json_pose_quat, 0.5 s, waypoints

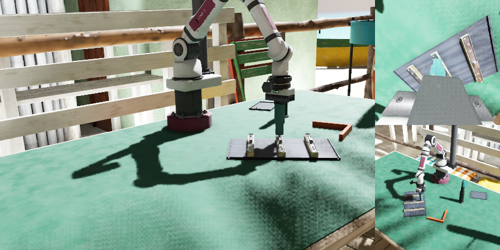R 379 68 42, 0 0 -100, 99 15 0, 0. Camera 1165 -851 396, -78 56 -26, 60 80 -5
{"arm": {"position": [0.379, 0.068, 0.042], "rotation": [0.001, 0.651, 0.759, 0.001], "gripper": 0.000}}

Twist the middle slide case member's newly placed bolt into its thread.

{"arm": {"position": [0.379, 0.067, 0.041], "rotation": [-0.003, 0.949, 0.315, 0.000]}}
